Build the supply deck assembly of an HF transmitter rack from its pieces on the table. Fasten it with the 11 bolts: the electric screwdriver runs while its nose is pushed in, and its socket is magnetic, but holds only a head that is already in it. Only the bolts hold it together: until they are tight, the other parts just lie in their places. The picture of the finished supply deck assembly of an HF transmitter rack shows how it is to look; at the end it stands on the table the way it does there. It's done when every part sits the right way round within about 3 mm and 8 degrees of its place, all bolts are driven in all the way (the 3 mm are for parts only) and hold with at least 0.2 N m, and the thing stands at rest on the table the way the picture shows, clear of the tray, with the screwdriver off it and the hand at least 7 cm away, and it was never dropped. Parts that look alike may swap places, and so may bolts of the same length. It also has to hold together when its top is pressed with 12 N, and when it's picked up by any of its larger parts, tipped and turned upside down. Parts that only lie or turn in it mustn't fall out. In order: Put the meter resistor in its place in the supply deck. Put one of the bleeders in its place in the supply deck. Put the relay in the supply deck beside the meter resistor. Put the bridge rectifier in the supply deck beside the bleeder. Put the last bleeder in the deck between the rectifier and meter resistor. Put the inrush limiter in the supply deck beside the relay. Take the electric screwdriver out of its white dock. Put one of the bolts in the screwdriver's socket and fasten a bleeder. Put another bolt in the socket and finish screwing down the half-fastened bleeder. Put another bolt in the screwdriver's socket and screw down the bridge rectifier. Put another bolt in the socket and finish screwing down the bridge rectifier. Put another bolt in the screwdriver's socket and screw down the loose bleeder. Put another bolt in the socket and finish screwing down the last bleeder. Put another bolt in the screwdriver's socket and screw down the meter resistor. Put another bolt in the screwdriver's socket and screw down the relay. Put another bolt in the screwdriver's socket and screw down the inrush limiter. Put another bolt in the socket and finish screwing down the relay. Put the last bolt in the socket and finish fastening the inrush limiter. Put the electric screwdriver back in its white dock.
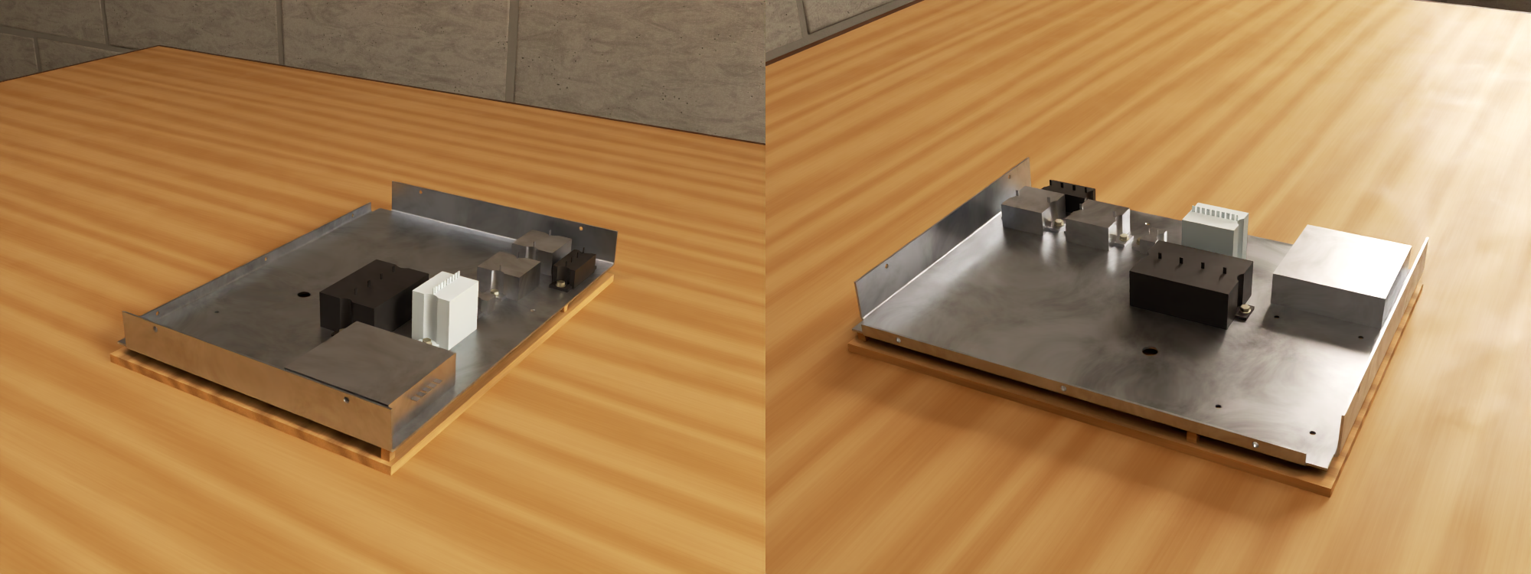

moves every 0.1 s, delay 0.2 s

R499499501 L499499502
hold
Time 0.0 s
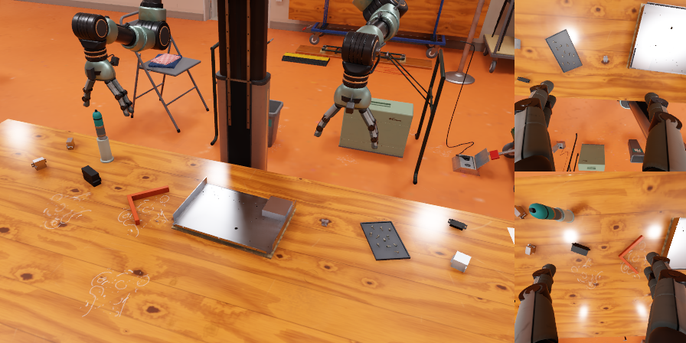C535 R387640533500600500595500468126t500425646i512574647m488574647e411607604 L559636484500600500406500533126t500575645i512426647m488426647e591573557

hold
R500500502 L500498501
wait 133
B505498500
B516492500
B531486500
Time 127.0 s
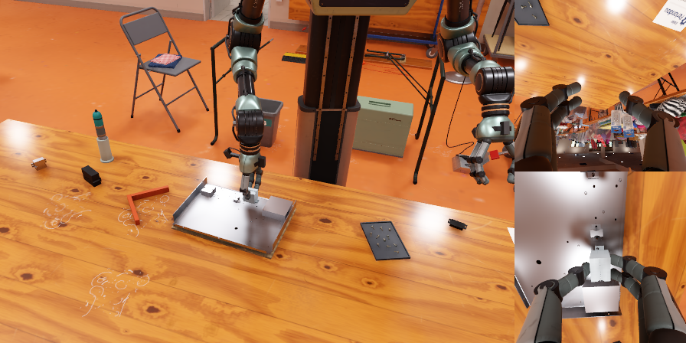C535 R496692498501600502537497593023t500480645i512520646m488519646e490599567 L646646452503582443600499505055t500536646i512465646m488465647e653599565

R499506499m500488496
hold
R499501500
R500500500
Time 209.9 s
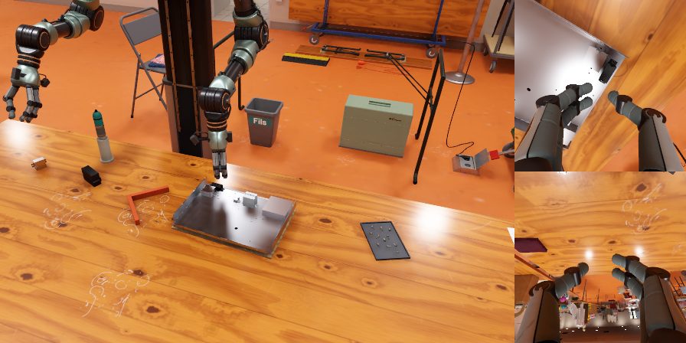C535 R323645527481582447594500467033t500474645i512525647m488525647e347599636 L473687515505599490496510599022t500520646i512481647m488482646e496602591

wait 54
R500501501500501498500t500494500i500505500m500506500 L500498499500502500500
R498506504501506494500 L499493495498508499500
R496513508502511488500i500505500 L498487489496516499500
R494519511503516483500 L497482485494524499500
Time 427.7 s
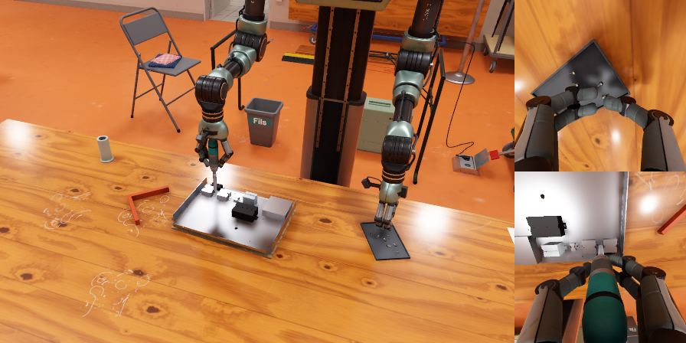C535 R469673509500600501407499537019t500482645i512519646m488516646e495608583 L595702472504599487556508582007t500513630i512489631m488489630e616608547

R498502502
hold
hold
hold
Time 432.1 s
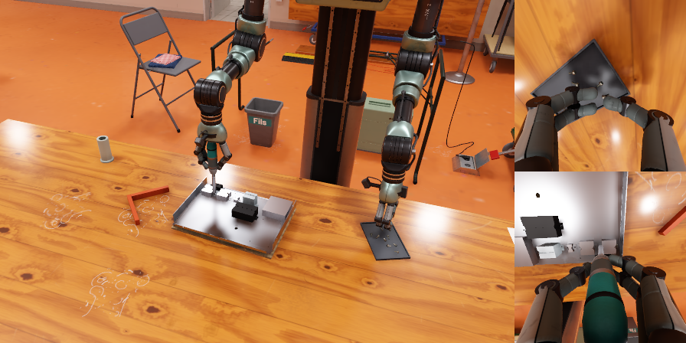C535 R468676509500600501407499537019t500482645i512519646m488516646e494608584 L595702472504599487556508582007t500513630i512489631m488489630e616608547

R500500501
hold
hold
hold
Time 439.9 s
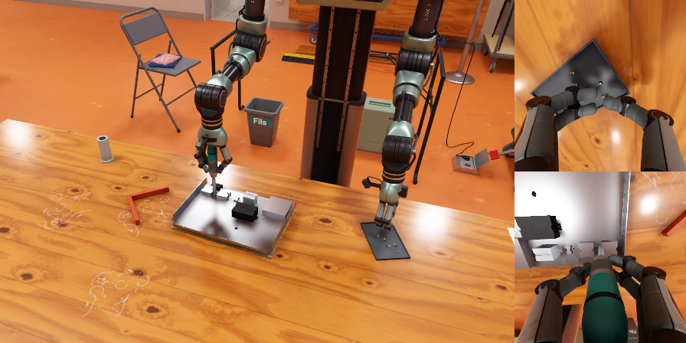C535 R468679509499600501407499537019t500482645i512519646m488516646e494608583 L595702472504599487556508582007t500513630i512489631m488489630e616608547

R500494501
R501492501
hold
hold
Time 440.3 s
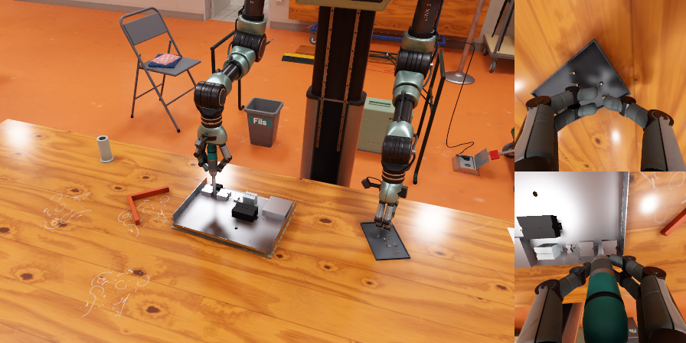C535 R468677509500600501407499537019t500482645i512519646m488516646e494608583 L595702472504599487556508582007t500513630i512489631m488489630e616608547

hold
R500499500
hold
hold
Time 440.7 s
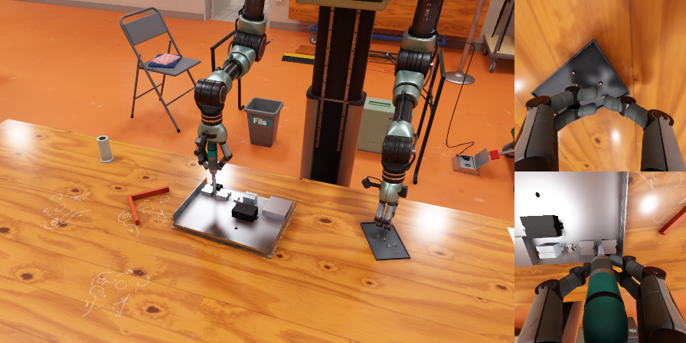C535 R468676509500600501407499537019t500482645i512519646m488516646e494608584 L595702472504599487556508582007t500513630i512489631m488489630e616608547

hold
hold
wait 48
R501493501 L500503501
R501483501 L500509501500499500500
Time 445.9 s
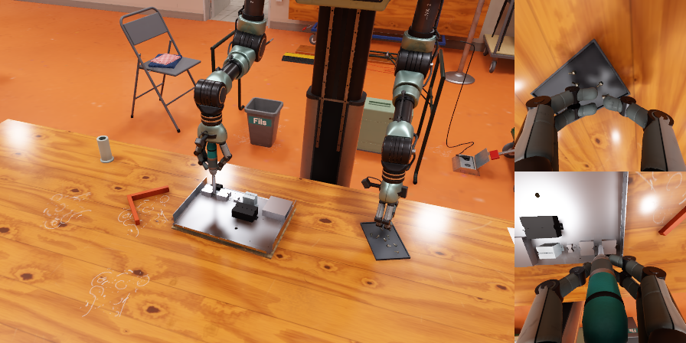C535 R468676509500600501407499537019t500482645i512519646m488516646e494608583 L595702472504599487556508582007t500513630i512489631m488489630e616608547

R500475501 L500512501
R500473501 L500510500
R501477501 L500508500
R501485501 L500505500
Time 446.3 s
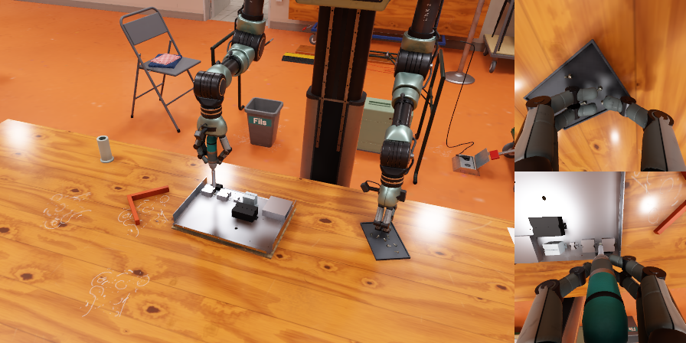C535 R468669509499600500407499537019t500482645i512519646m488516646e493608584 L595706472505599487556508583007t500513630i512489631m488489630e616608546

R501491501 L501503501
hold
hold
hold
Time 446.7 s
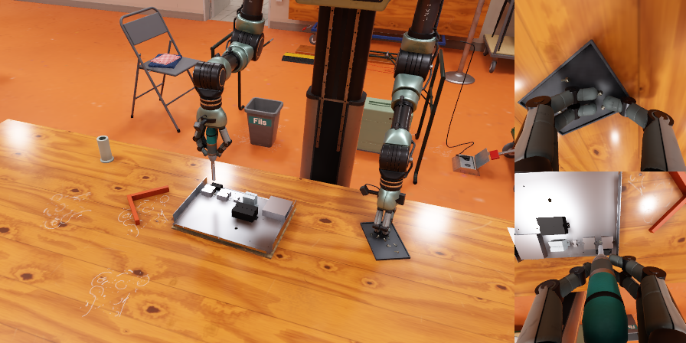C535 R468664509499600501407499537019t500482645i512519646m488516646e492608585 L595708472505599487556508583007t500512629i512489631m488489630e615608544

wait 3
L500500501
L500500500
L500501500t500501500
hold
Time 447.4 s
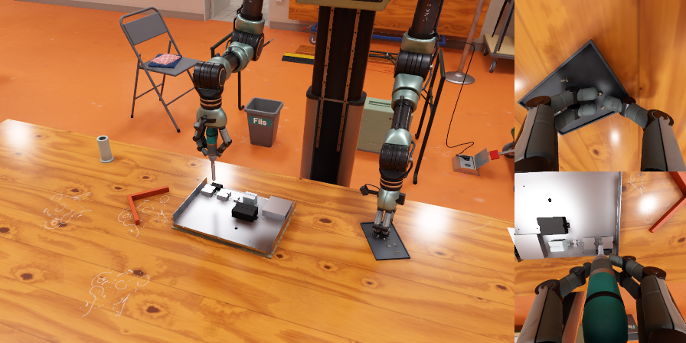C535 R468664509499600501407499537019t500482645i512519646m488516646e492608585 L595708472505599487556508583007t500512629i512489630m488489630e615608544

L501500501t500496500i500505500m500505500
hold
Lm500505500
Lt500496500i500504500m500504500
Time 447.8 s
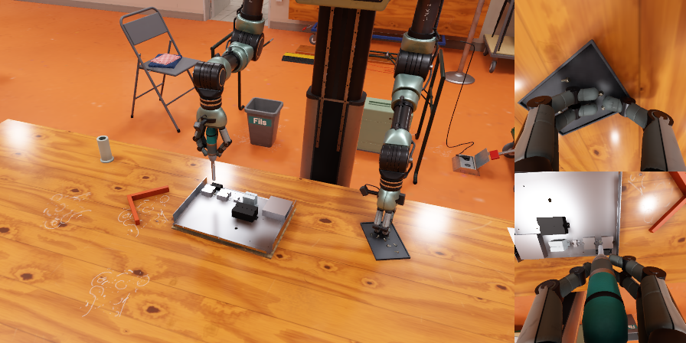C535 R468664509499600501407499537019t500482645i512519646m488516646e492608585 L595708472505599487556508583003t500511629i512491630m488491631e615608544

Li500503501
Lt500500499i500501500m500501499
Lt500498498i500502499m500503498
Li500502499
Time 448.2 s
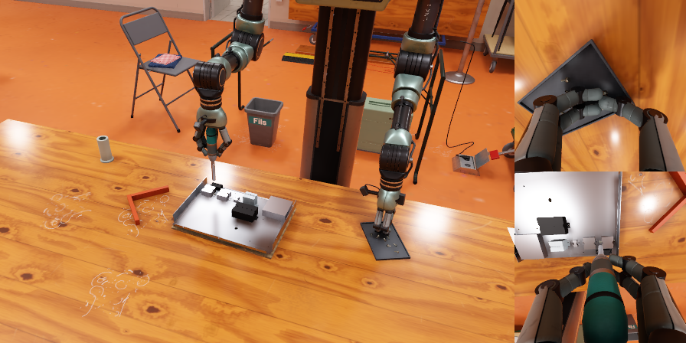C535 R468664509500600501407499537019t500482645i512519646m488516646e492608585 L595708472504599487556508583000t500507629i512495630m488495630e615608544

L500500500
Lt500498500m500502500
hold
hold
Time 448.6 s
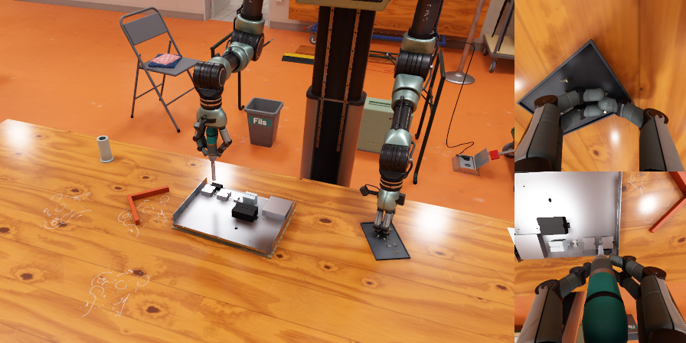C535 R468664509499600501407499537019t500482645i512519646m488516646e492608585 L595708472505599487556508583000t500506628i512496629m488497629e615608544

hold
hold
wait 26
R501498500 L501499501
R505495494499498497500 L501491501
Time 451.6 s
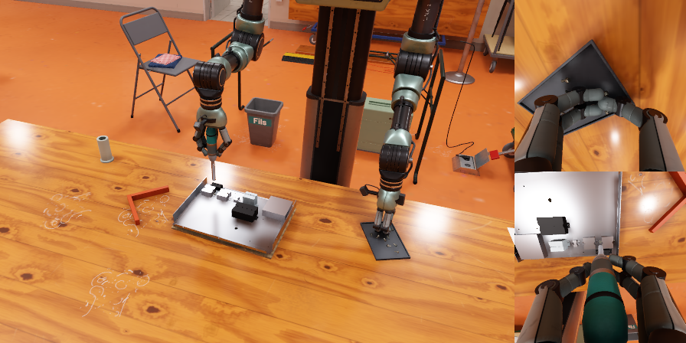C535 R468664509499600501407499537019t500482645i512519646m488516646e492608585 L595708472504599487556508583000t500506628i512496629m488497630e615608544

R511491485497495493500 L501479501
R518487474495492489500 L497466498500498502500t500498499
R523484466494490486500 L492458496502495504500
R526481461492489484500 L479461488505487508500
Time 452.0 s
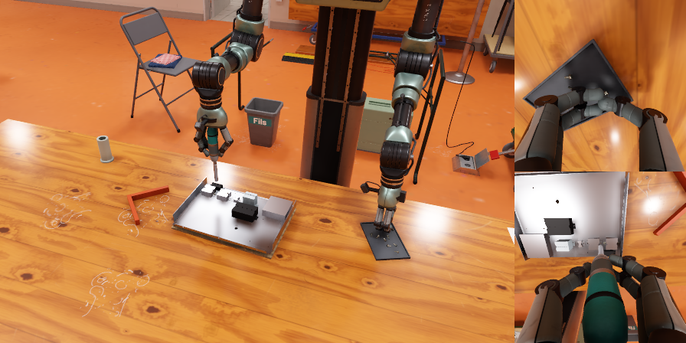C535 R471662505506600498406506532019t500482645i512519646m488516646e492608580 L595702472504599487555508583000t500506629i512496630m488497630e616608547

R528481458491488483500 L465471480508479513500
R528481458490488483500 L457478475510475516500
R527482459489489483500 L456481475512475517500
R527481460488489483500 L456480475513476516500
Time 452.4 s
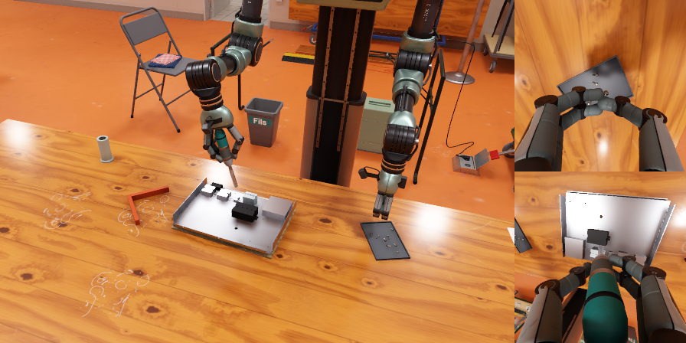C535 R481656490527596491406528517019t500482645i512519646m488516646e491607570 L586689467495600493538509592000t500506629i512496630m488497630e614608544

R527481461487489484500 L458481477514477515500
R528481460486490484500 L458481478515477515500
R528483460486491485500 L458481477516477514500
R529488462487492486500 L457480476517477513500
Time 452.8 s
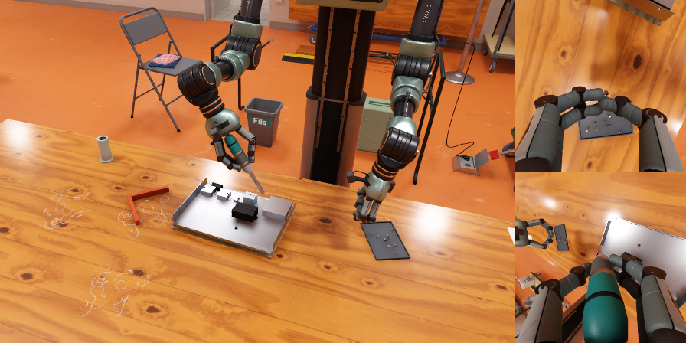C535 R495647469554582481416554492019t500482645i512519646m488516646e490604554 L564680456470595507499492600000t500506629i512496630m488497630e607607523

R528495468489493489500 L459481477518479512500
R525502478493496493500 L464483480516483511500
R519508489 L471486484513486509500
R512507497499500500500 L481490491509491506500
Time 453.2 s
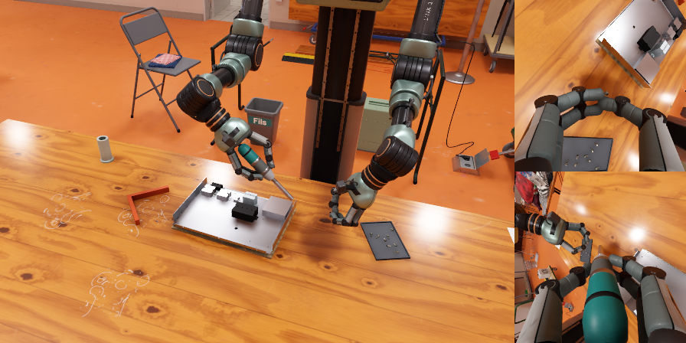C535 R507643453571566476430565472019t500482645i512519646m488516646e492600542 L545673446449584517471465589000t500506629i512496630m488497630e601601507

R505503501 L490493496505495504500
R502500502 L496497499502498502500
R502500501 L498498500
R502500500 L498498500500499500500
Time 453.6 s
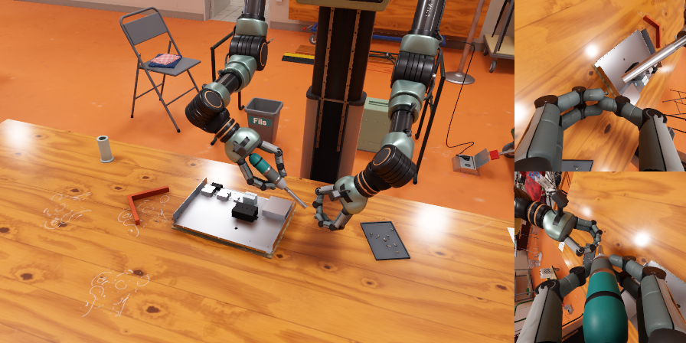C535 R511646451572565475430566471019t500482645i512519646m488516646e494600542 L538669442441578521465452581000t500506629i512496630m488497630e599598501

R501500500 L499498500501499500500
R502500501 L499498501501499501500
R502500501 L499498500
hold
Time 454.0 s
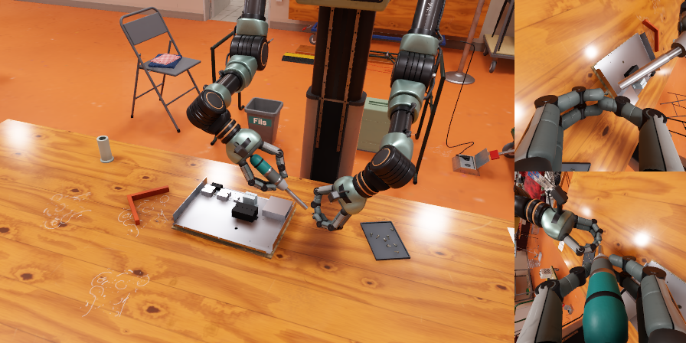C535 R512647451572565475430566471019t500482645i512519646m488516646e495600541 L537669441440577521464451579000t500506629i512496630m488497630e599597500

L500498501500500500500
hold
hold
hold
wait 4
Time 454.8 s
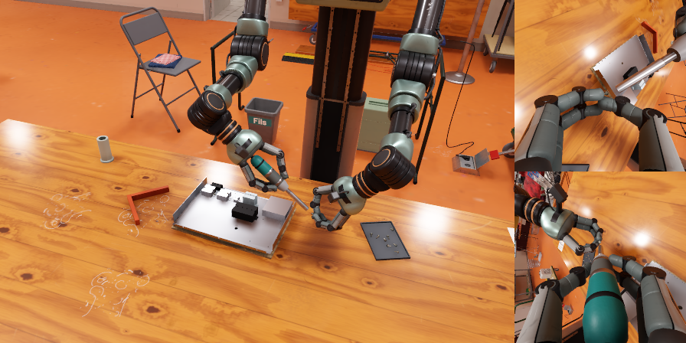C535 R512647451572565475430566471019t500482645i512519646m488516646e495600541 L536669441440577521464450579000t500506629i512496630m488497630e598597500

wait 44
R501498500
R502498498
R504498495
R504499495
R505499496
R504500498
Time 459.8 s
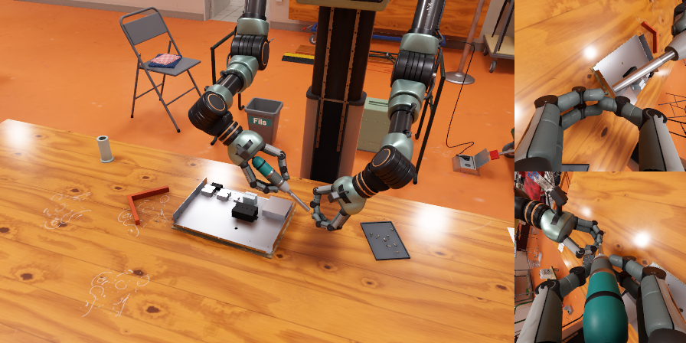C535 R514647449572565475430566471019t500482645i512519646m488516646e495599539 L536669441440577521464450579000t500506629i512496630m488497630e598597500

R503500500
R502499501498499500500
R501499501497497501500
R500499501493494503500 Li500502499m500502499
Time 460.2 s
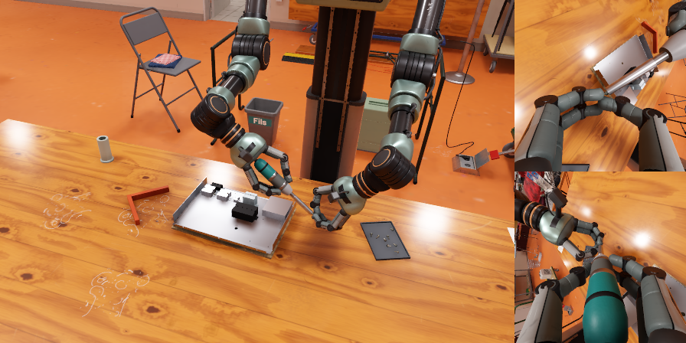C535 R515648448572565475430566471019t500482645i512519646m488516646e496599538 L536669441439577521464450579000t500506629i512496630m488497630e598597500

R501499501488490504500
R501500501484486505500
R500499500481483506500 Lt500497498i500503499m500503498
R500499501480482507500 L500498501
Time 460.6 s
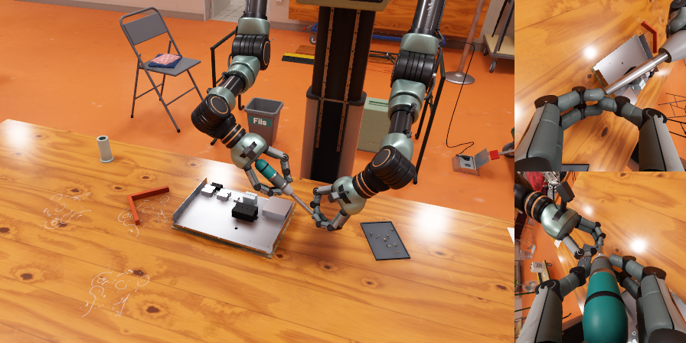C535 R515648448572565475433555451019t500482645i512519646m488516646e496599538 L536669441440577521464450579000t500505628i512496630m488497630e598597500

R500499502479482507500
R500500503479482507500
R499500502480482507500
R499500501479481507500
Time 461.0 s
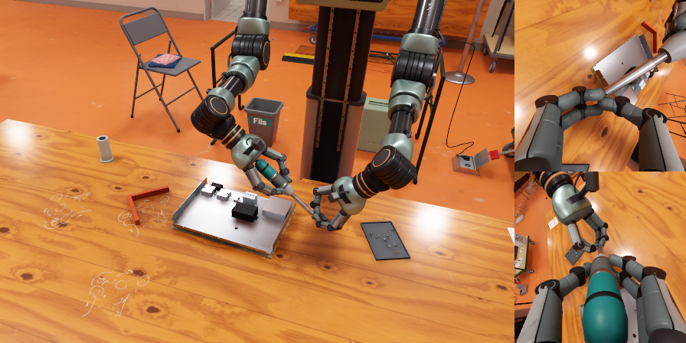C535 R515649448572565474445530422019t500482645i512519646m488516646e496599539 L536669441440577521464450579000t500505629i512497630m488497630e598597500

R499499500479481507500
R500499500480482507500
R501498500480482507500
R501498500479482507500
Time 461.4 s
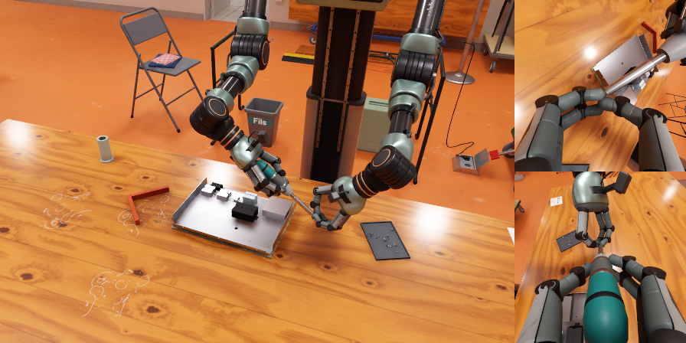C535 R514649448572564475468499405019t500482645i512519646m488516646e495599538 L536669441439577521464450579000t500505629i512497630m488497630e598597500

R501499500479482507500
R501500501480482507500
R501500500480482507500
R501500500481483506500
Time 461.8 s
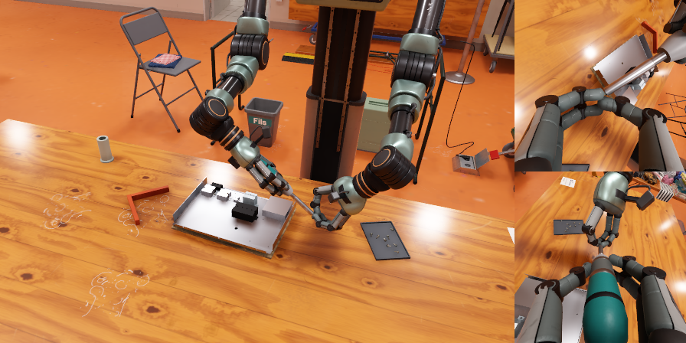C535 R514649447572564475496468405019t500482645i512519646m488516646e495598538 L536669441440577521464450579000t500505628i512497630m488497630e598597500

R502499500482485506500
R502499501486488505500
R502499501491492503500
R501499501496496502500
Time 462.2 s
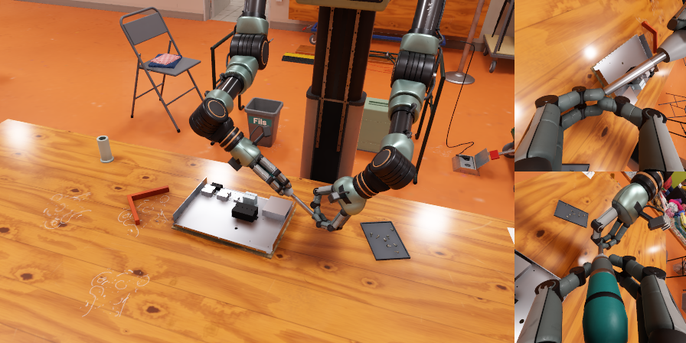C535 R514649447573564475519446418019t500482645i512519646m488516646e495598537 L536669441440577521464450579000t500505628i512496630m488497630e599597500

hold
R501499501500500500500
hold
hold
hold
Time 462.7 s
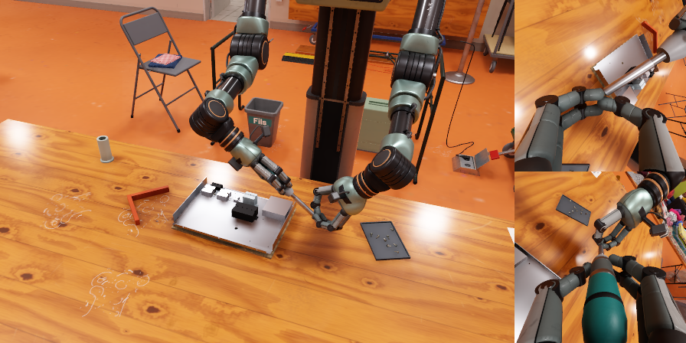C535 R514649447573564475523443421019t500482645i512519646m488516646e495598537 L536669441440577521464450579000t500505628i512496630m488497630e599597500

R501498502509509497500
R500497503524522492500
R499497503534530489500
R498497504537532488500
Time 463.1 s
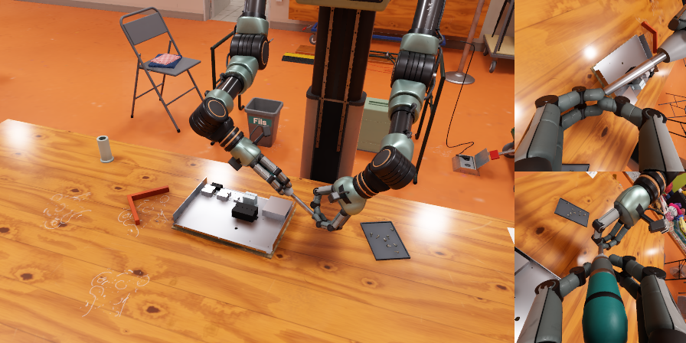C535 R514649447572564474507456411019t500482645i512519646m488516646e495598538 L536669441439577521464450579000t500505629i512497630m488497630e598597500

R498496504537533487500
R498494504536533487500
R498493503537533488500
R497493503537533488500
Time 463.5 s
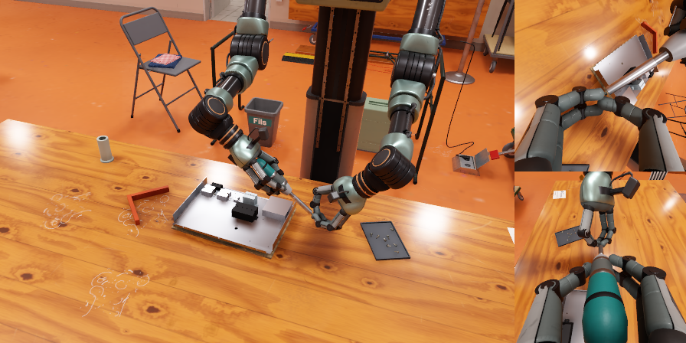C535 R513648448572564475459510409019t500482645i512519646m488516646e495599539 L536669441439577521464450579000t500505629i512497630m488497630e598597500

R498495505537533487500
R499499508537533487500
R500499507528525491500
R500499505513512496500
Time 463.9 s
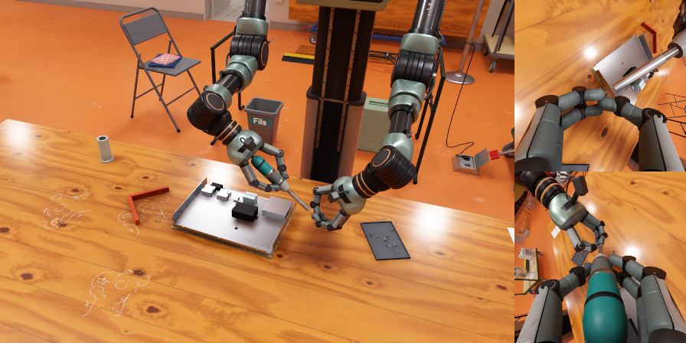C535 R513647450572565475432559457019t500482645i512519646m488516646e495600540 L536669441439577521464450579000t500505629i512497630m488497630e598597500

hold
hold
hold
hold
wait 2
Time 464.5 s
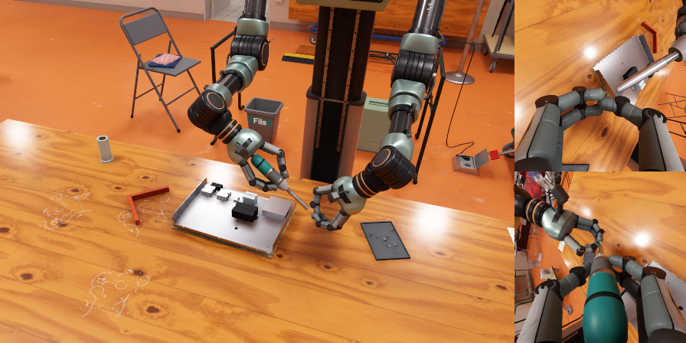C535 R513647451572565475430566471019t500482645i512519646m488516646e495600541 L536669441440577521464450579000t500505629i512497630m488497630e598597500

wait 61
R501498500
R502499498
R504500496
R505501496
R505501497
